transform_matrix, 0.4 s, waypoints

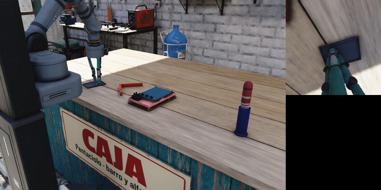R 431 208 789, 0 0 -100, -97 -25 0, 17. Base. Camera -362 -892 1242, 67 63 -38, 68 -73 -2
matrix: 0.246 -0.969 -0.001 0.431 -0.969 -0.246 -0.004 0.208 0.003 0.002 -1.000 0.789; gripper: 0.017
base: 0.000 0.000 0.000

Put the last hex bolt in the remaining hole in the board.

matrix: 0.248 -0.969 0.002 0.432 -0.969 -0.248 -0.002 0.210 0.002 -0.002 -1.000 0.776
